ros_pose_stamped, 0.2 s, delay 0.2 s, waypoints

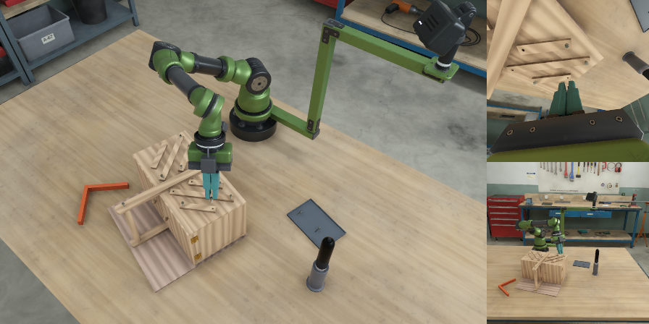R 429 209 988, 27 20 -94, -59 81 0, 6. Camera 813 622 1745, -50 -41 -76, -63 77 0
pose: {position: {x: 0.4286, y: 0.2086, z: 0.9879}, orientation: {x: -0.304, y: 0.938, z: 0.054, w: 0.160}}
gripper: {position: 0.0060}

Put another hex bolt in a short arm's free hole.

pose: {position: {x: 0.4286, y: 0.2088, z: 0.9741}, orientation: {x: -0.304, y: 0.938, z: 0.054, w: 0.159}}
gripper: {position: 0.0000}
